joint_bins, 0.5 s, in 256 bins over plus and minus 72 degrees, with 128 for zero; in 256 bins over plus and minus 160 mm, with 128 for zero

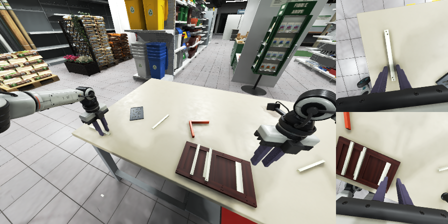R joints 118 60 -123 112 -80 77 47, 420 -300 119, 0 0 -100, -1 -100 0, 30. L joints 93 45 -122 51 -68 69 76, 564 462 12, 0 0 -100, 97 -26 0, 29. Torso joints 304. Base. Head 8 38. Camera 155 12 526, 78 11 -61, 14 -99 0

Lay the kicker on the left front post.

128 128 128 128 128 128 128 59 128 128 128 129 128 128 128 0 128 128 128 128 128 128
